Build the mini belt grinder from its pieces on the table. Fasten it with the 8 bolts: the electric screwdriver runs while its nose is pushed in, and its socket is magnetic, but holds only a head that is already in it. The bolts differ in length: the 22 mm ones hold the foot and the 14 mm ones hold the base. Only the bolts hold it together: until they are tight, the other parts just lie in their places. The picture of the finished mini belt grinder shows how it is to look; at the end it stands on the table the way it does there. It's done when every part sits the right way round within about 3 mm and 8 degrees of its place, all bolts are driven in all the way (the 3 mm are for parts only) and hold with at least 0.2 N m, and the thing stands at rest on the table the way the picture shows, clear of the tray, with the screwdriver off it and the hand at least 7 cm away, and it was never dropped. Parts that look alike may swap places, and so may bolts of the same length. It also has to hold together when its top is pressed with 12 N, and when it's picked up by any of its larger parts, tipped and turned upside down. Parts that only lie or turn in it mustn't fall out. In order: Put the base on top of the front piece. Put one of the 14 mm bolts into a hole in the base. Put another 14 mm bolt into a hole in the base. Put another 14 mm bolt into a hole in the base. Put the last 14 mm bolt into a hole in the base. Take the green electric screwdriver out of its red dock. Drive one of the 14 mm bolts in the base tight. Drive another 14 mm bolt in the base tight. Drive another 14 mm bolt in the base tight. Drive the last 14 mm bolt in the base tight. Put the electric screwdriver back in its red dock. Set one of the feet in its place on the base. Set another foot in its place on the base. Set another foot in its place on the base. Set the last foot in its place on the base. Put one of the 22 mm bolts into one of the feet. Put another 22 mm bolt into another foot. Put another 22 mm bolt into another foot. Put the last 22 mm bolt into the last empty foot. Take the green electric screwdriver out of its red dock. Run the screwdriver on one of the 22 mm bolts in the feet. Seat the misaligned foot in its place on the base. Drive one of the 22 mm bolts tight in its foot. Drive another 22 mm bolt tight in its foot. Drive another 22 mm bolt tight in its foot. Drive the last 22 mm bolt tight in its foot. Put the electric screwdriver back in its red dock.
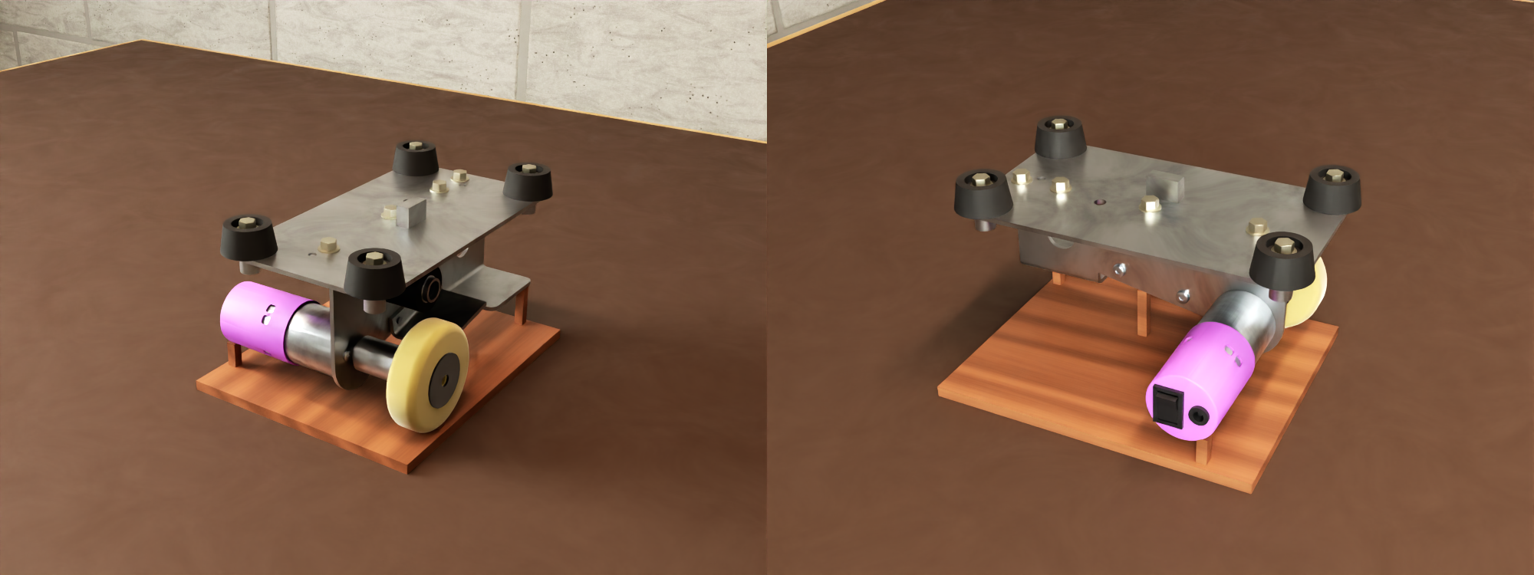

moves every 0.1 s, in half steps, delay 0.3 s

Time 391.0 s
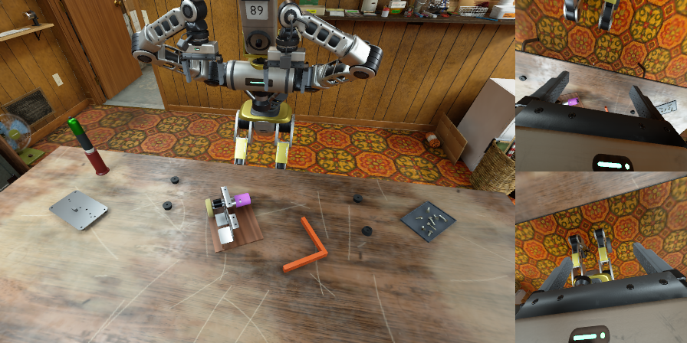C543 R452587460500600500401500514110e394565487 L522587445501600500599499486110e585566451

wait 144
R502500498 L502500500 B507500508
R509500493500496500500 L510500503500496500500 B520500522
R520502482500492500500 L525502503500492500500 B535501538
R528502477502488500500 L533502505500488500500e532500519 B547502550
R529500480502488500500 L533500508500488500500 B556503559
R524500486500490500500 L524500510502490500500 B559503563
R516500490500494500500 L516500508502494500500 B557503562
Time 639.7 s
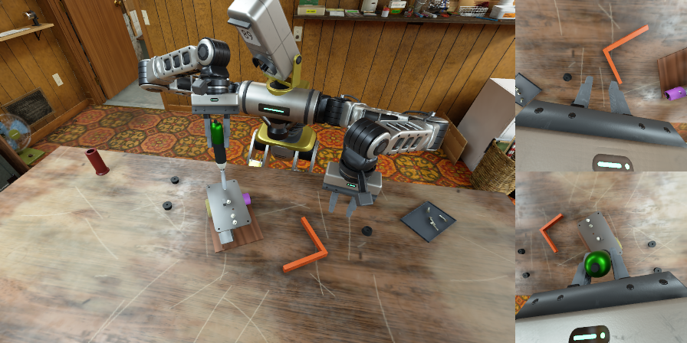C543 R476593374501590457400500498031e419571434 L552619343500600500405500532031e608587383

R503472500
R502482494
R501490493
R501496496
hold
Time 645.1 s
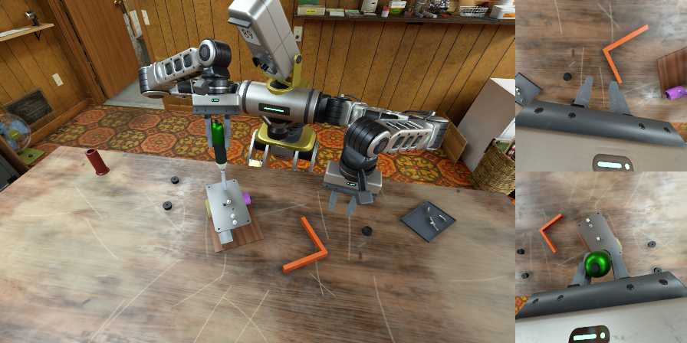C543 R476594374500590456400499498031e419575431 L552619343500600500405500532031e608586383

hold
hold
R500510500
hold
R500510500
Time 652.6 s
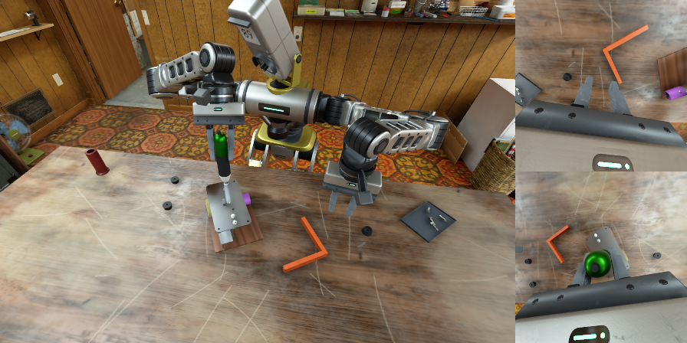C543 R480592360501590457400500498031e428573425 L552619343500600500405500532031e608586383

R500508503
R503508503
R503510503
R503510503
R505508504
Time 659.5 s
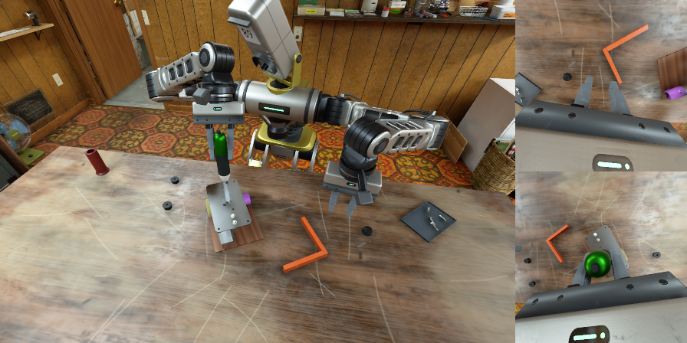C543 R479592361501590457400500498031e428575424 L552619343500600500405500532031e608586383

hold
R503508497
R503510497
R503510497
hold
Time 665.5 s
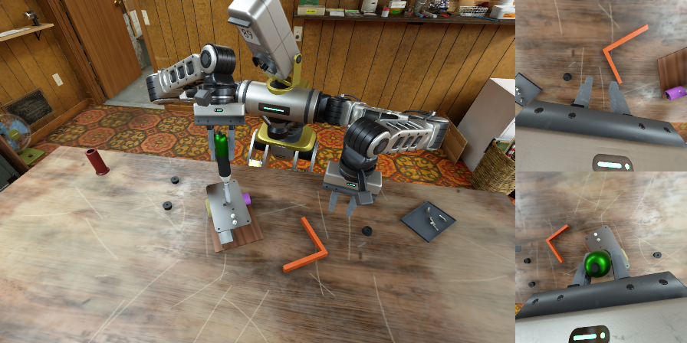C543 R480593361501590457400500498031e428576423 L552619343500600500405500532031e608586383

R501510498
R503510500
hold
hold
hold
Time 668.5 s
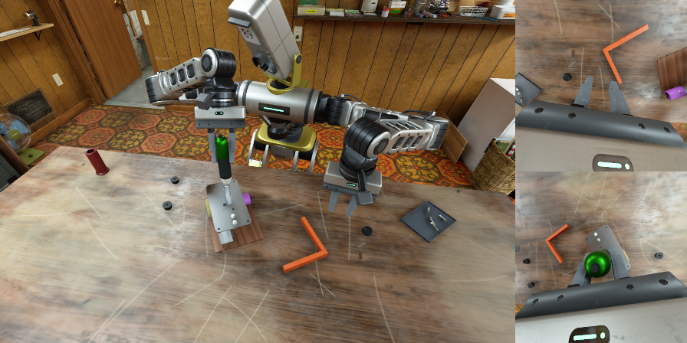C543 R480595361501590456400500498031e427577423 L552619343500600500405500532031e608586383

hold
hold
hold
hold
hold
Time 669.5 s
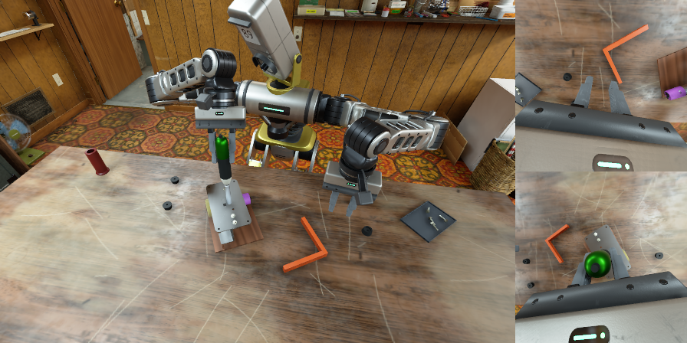C543 R480595361501590456400500498031e427578423 L552619343500600500405500532031e608586383

R499486502
R500474500
R501464498
R506470481
R512480462
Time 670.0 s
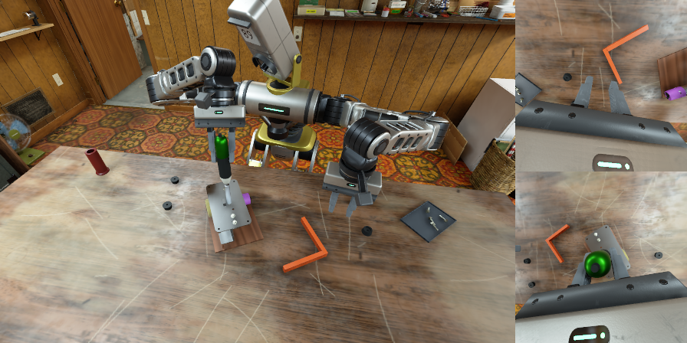C543 R480594360501590457400500498031e428577423 L552619343500600500405500532031e608586383

R517492451
R521498452
R516500461
R508500473
R505500486
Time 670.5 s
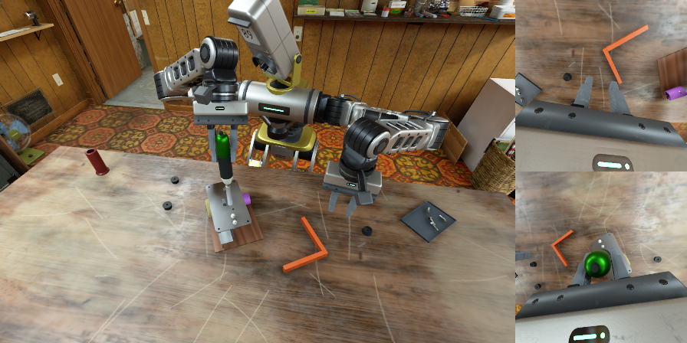C543 R483588352501591458400500498031e436573420 L552619343500600500405500532031e608586383

hold
hold
hold
hold
hold
hold
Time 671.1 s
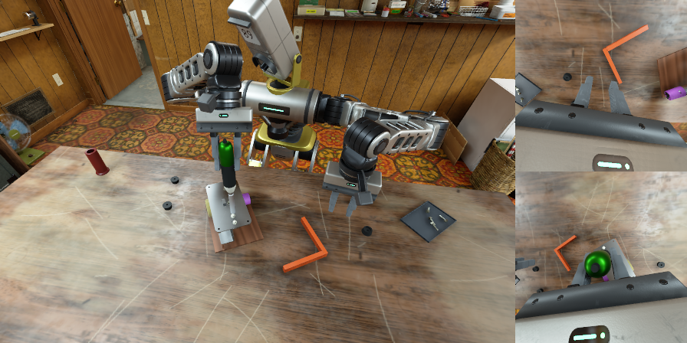C543 R485588347501591458400500498031e442573418 L552619343500600500405500532031e608586383

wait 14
R500504503
R500514506
R500520506
R500514503
hold
R502502501
R502504501
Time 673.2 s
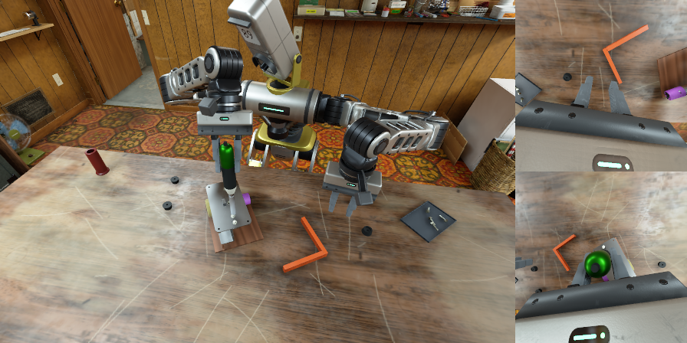C543 R485591348501591458400500498031e440574418 L552619343500600500405500532031e608586383

R500508500
R500508500
R500508500
R499508502
hold
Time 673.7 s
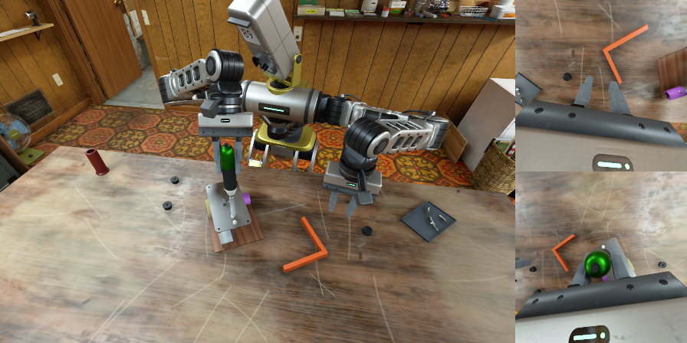C543 R485592348500590457400499498031e439575418 L552619343500600500405500532031e608586383

R499510502
hold
hold
R498510499
R497510497
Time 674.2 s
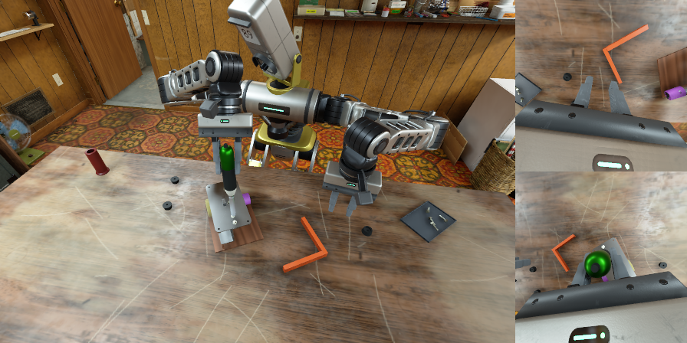C543 R485592349500590457400499498031e439575418 L552619343500600500405500532031e608586383

R494510498
hold
hold
R500510500
hold
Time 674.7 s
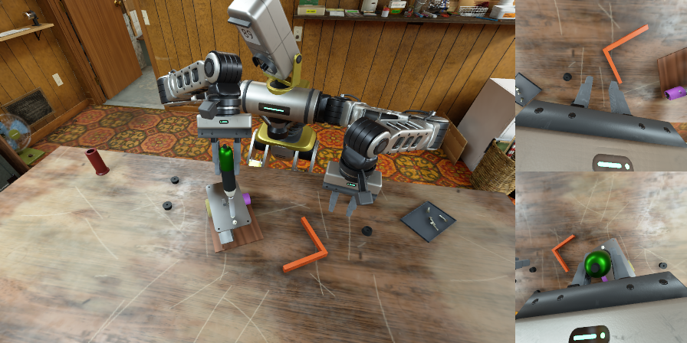C543 R484593348501590456400500498031e438575418 L552619343500600500405500532031e608586383

R499508502
R500510503
hold
hold
hold
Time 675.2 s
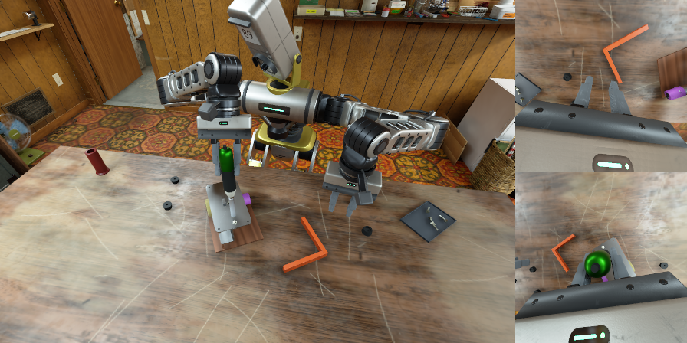C543 R484593349501590457400500498031e438576418 L552619343500600500405500532031e608586383

hold
hold
hold
R500510500
hold
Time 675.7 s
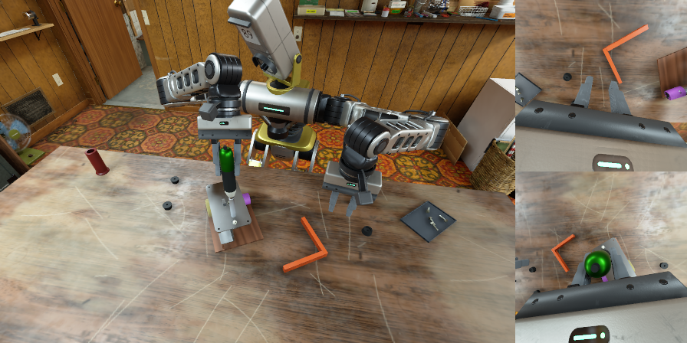C543 R485593349501590456400500498031e438576418 L552619343500600500405500532031e608586383

hold
R499510502
hold
hold
R500510500
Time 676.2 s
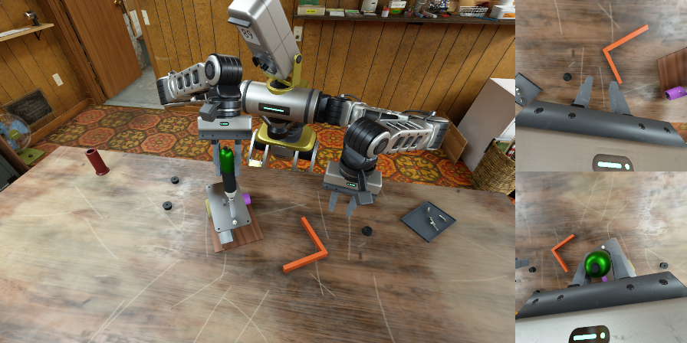C543 R485594349501590457400500498031e438576418 L552619343500600500405500532031e608586383

hold
hold
hold
hold
hold
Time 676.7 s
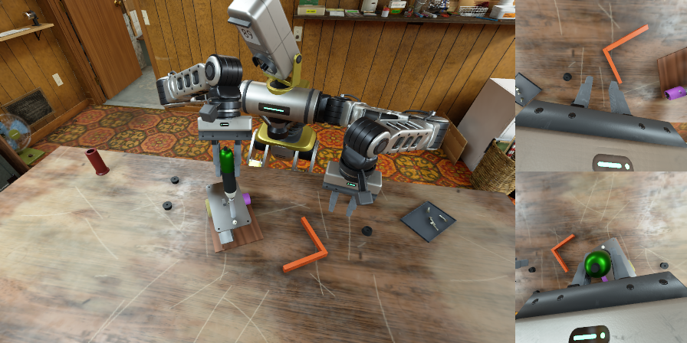C543 R485594349501590457400500498031e438576418 L552619343500600500405500532031e608586383

hold
Re500494503
hold
R499508502
R499510502
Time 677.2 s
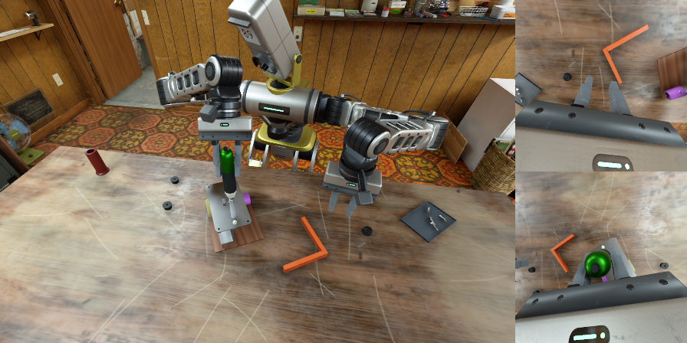C543 R485594348501590457400500498031e438576418 L552619343500600500405500532031e608586383

hold
hold
hold
hold
hold
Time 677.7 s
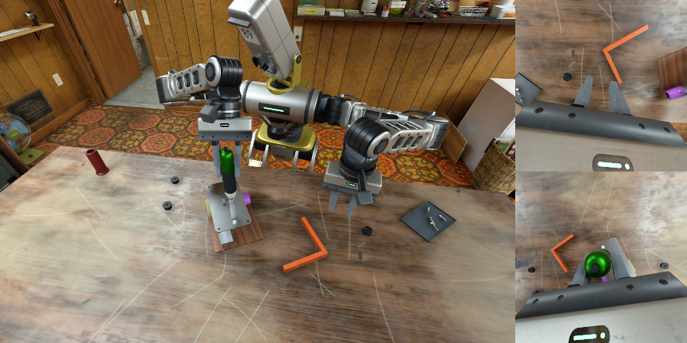C543 R485595349501590456400500498031e437575419 L552619343500600500405500532031e608586383

R499508502
hold
hold
R499510502
hold
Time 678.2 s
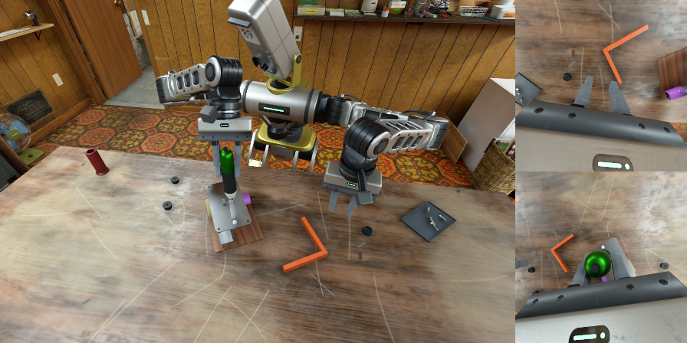C543 R485595349501590456400500498031e437576419 L552619343500600500405500532031e608586383

hold
hold
R500510500
hold
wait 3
R499508502
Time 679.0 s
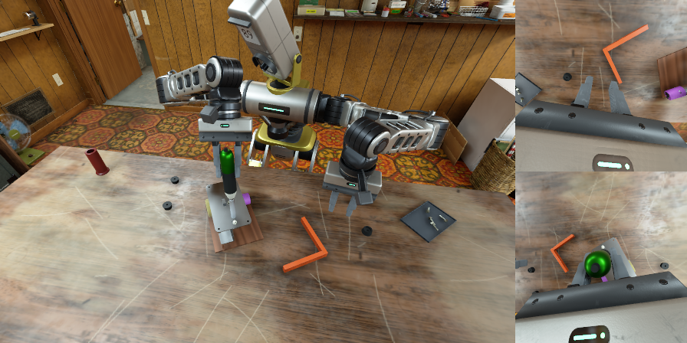C543 R485595349501590456400500498031e437576418 L552619343500600500405500532031e608586383

R497504500
R497498500
R499490502
R499482502
R499470502502502501500
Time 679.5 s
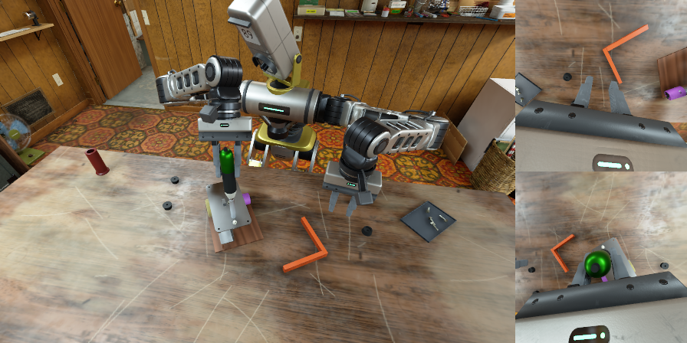C543 R484594349501590457400500498031e437575419 L552619343500600500405500532031e608586383

R500466500502508501500
R502472489500518500500
R504482480499530502500
R507492474499536502500
R507500474500536500500
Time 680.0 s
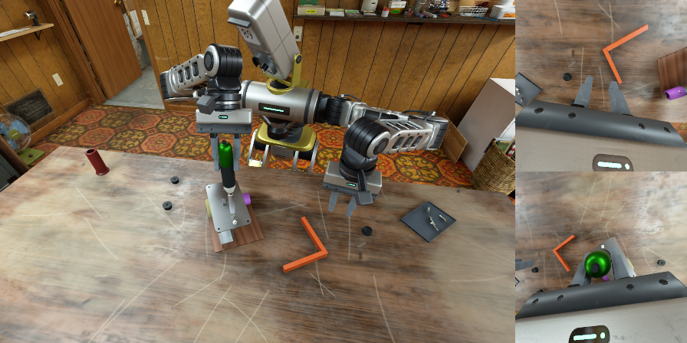C543 R484589348499591458400500502031e441572419 L552619343500600500405500532031e608586383

R504502480498528499500
R502500489497518500500
hold
R500498500500502500500
hold
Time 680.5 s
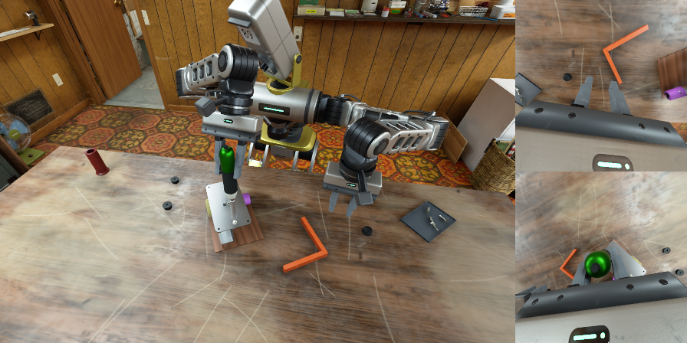C543 R486588342487591460405500530031e453569416 L552619343500600500405500532031e608586383

hold
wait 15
R500502503
R502510504
R502514504
R502510504
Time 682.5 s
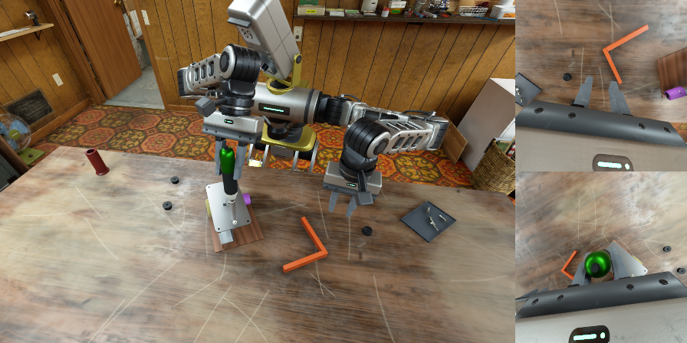C543 R486588342486591460405500532031e454569416 L552619343500600500405500532031e608586383

R500504503
R502504501
R500504500
R499504502
R499504502
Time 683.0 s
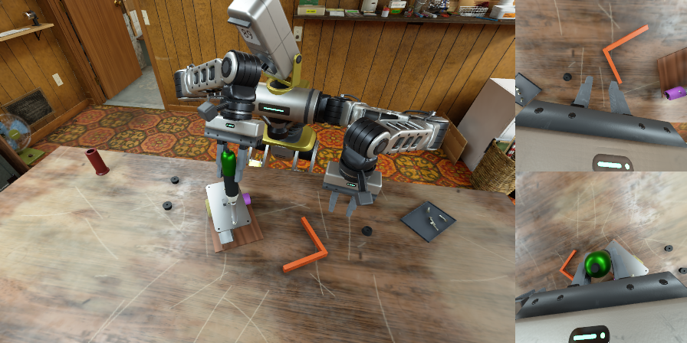C543 R486591343486591460405500532031e452571416 L552619343500600500405500532031e608586383

R502504501
R502506501
R502508501
hold
R500508500
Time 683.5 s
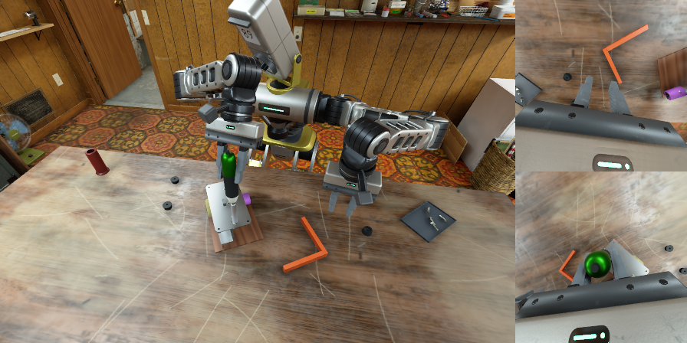C543 R486592343486590459405500532031e451571416 L552619343500600500405500532031e608586383

hold
R500510500
hold
hold
R500508500
hold
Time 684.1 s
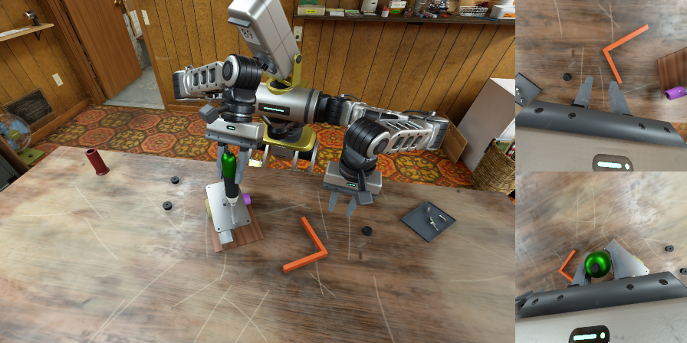C543 R486592343486590459405500532031e450571416 L552619343500600500405500532031e608586383

hold
hold
hold
R500510500e502496501
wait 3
R502510501
hold
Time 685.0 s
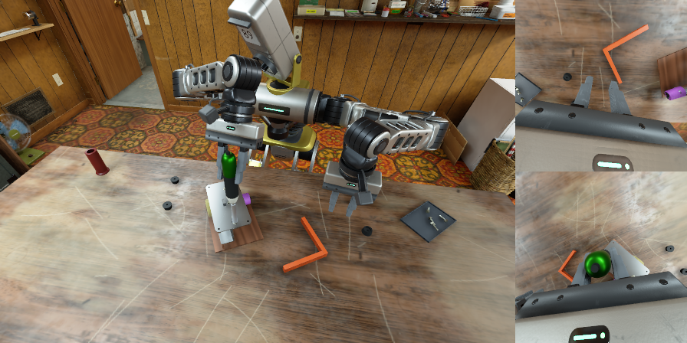C543 R486593343486590459405500532031e450571417 L552619343500600500405500532031e608586383

hold
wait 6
R500506500
R500502500
R500498500
R501494498
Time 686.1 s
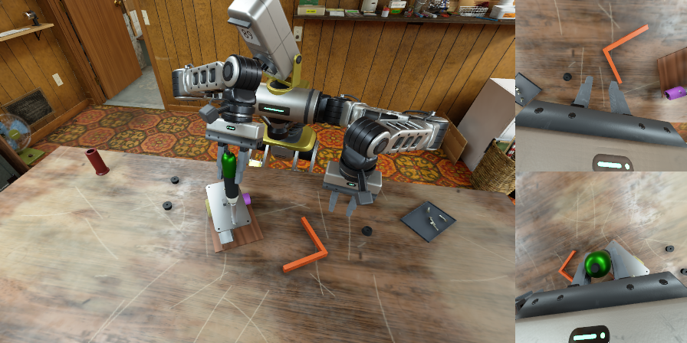C543 R486593343486590458405500532031e450571417 L552619343500600500405500532031e608586383

R501494498
hold
R500494500
hold
hold
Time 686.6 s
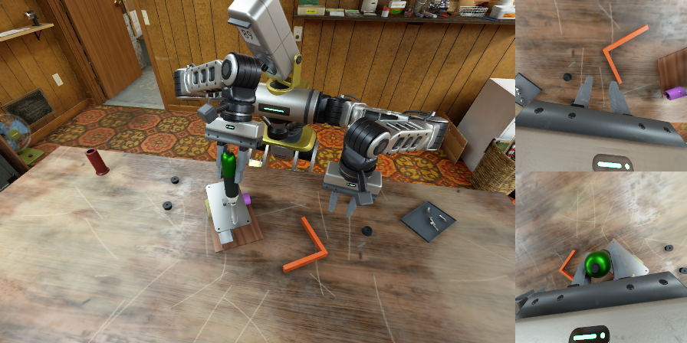C543 R486592343486591460405500532031e452570417 L552619343500600500405500532031e608586383

hold
hold
hold
hold
hold
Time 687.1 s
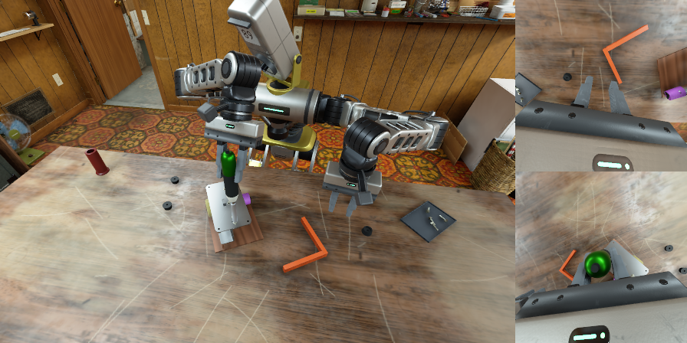C543 R486591343486591460405500532031e452570417 L552619343500600500405500532031e608586383

hold
hold
hold
hold
hold
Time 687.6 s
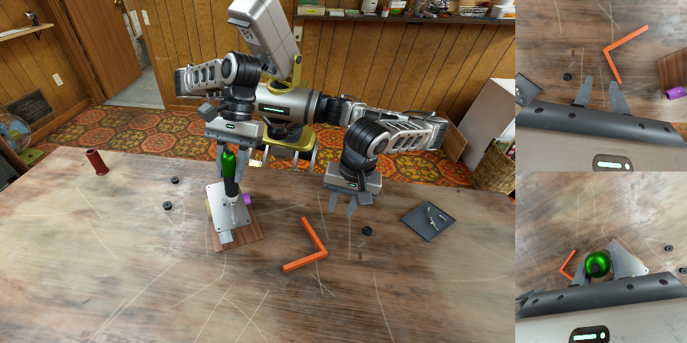C543 R486591343486591460405500532031e452570417 L552619343500600500405500532031e608586383

hold
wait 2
R500500500
R498506499
R498510499
R500512500
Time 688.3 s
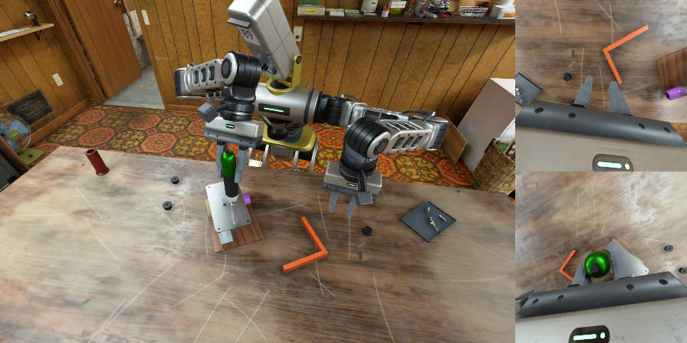C543 R486591343486591460405500532031e452570417 L552619343500600500405500532031e608586383

R500512500
hold
R499506502502500501500
R499508502
hold
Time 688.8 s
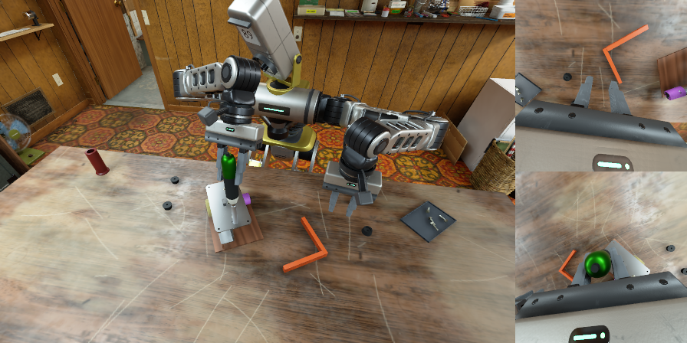C543 R486593343487590459405500532031e451571416 L552619343500600500405500532031e608586383

R498510499
R500510500
hold
hold
R500510500
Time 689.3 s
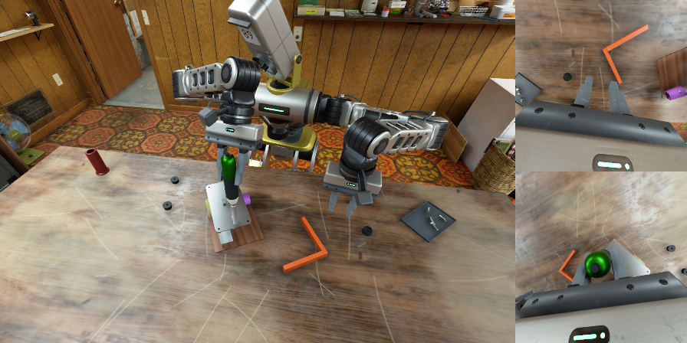C543 R486593343487590459405501532031e450571416 L552619343500600500405500532031e608586383

R501510498
hold
R500510500
hold
hold
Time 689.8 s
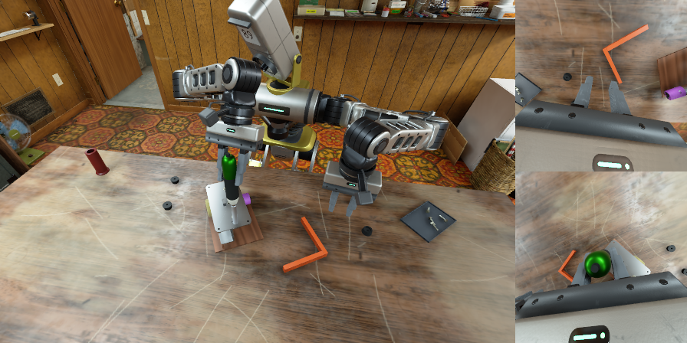C543 R486594343486590459405500532031e450571416 L552619343500600500405500532031e608586383

R499510502
hold
hold
hold
hold
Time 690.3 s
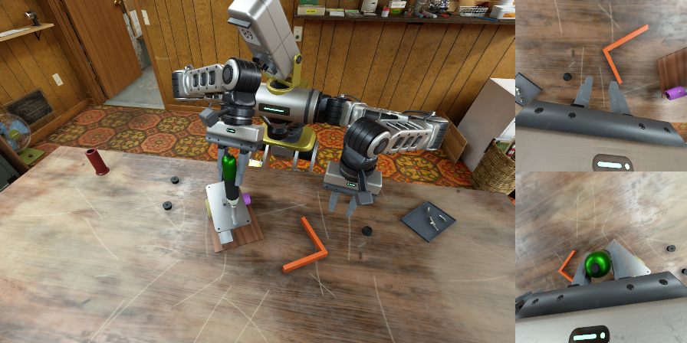C543 R486594343486590459405500532031e450571416 L552619343500600500405500532031e608586383

hold
R500510500
hold
R499510502
R499510502
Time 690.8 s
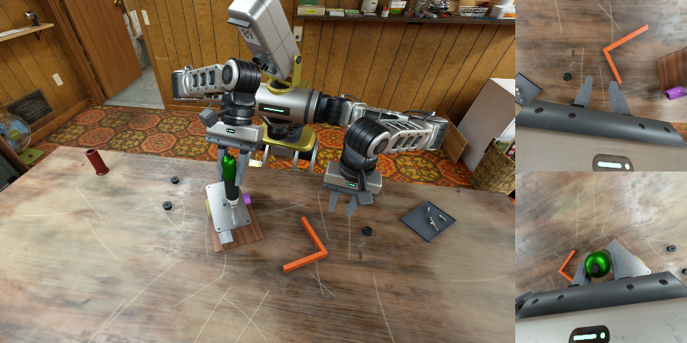C543 R486594343487590459405501532031e449571416 L552619343500600500405500532031e608586383

hold
hold
R500510500
hold
hold
